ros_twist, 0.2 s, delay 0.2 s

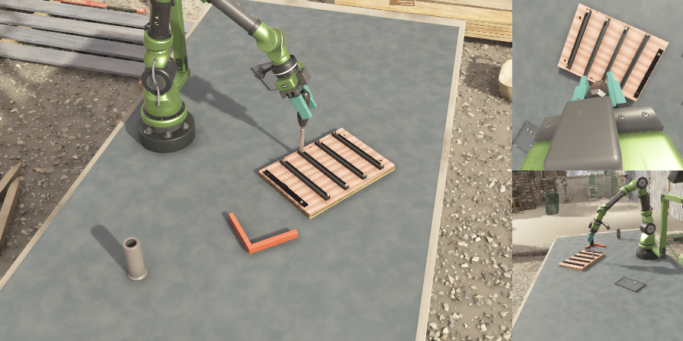R 422 5 174, 47 -1 -88, -4 -100 -1, 34. Camera 716 -1380 1203, -23 71 -66, 96 29 -2

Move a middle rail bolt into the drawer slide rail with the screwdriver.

twist: {linear: {x: -0.004, y: -0.005, z: -0.006}, angular: {x: -0.02, y: -0.02, z: -0.59}}
gripper: {position: 0.000}
